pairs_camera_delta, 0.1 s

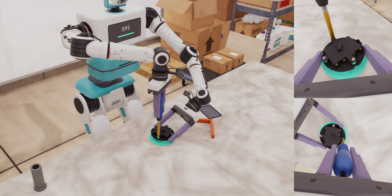R 52 60 1355, 0 86 51, -46 45 -76, 35. L 77 162 1464, -75 64 -16, -54 -44 72, 107. Base. Camera 911, 1 -86 -51

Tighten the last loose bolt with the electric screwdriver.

R: position x=+0 y=-4 z=-3 rotation rx=+0.1 ry=-0.1 rz=+0.1 grip=-10 | L: position x=-1 y=+4 z=+2 rotation rx=+0.3 ry=+0.1 rz=-0.5 grip=-6
